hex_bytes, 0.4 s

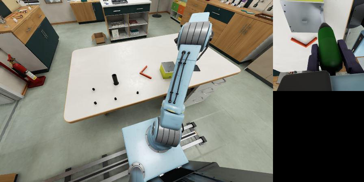R 340 397 632, -17 98 -6, 39 1 -92, 36. Base. Camera 1407, 0 81 58, 100 0 0

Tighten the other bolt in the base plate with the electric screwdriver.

7FB800805800800800A12800800800
